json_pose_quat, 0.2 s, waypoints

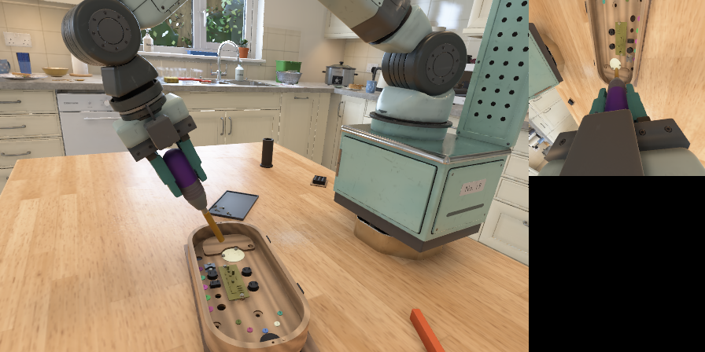R 476 -47 184, -45 -2 -89, 89 3 -45, 34. Camera 606 414 370, -47 -81 -35, -87 48 7
{"arm": {"position": [0.476, -0.047, 0.184], "rotation": [0.158, -0.674, -0.702, 0.168], "gripper": 0.034}}

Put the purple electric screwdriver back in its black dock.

{"arm": {"position": [0.438, -0.091, 0.216], "rotation": [0.148, -0.767, -0.603, 0.160], "gripper": 0.000}}
